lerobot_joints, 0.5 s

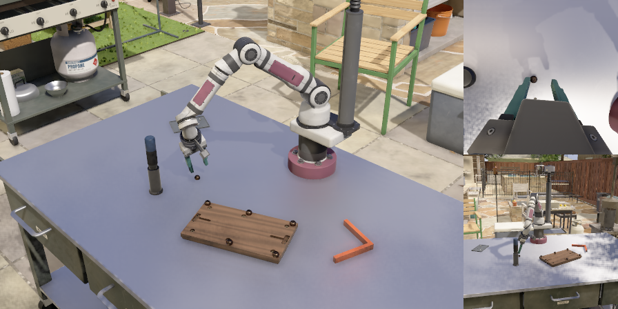R joints 24 47 93 -41 64 81, 329 -232 54, -31 -22 -92, -92 30 24, 44. Camera 1370 1070 1114, -58 -63 -52, -72 69 -3
{"j1.pos": 23.8, "j2.pos": 46.7, "j3.pos": 93.2, "j4.pos": -41.0, "j5.pos": 63.7, "j6.pos": 81.2, "grip.pos": 55}

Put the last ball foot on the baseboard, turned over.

{"j1.pos": 40.6, "j2.pos": 46.8, "j3.pos": 93.6, "j4.pos": -2.6, "j5.pos": 57.1, "j6.pos": 35.5, "grip.pos": 55}
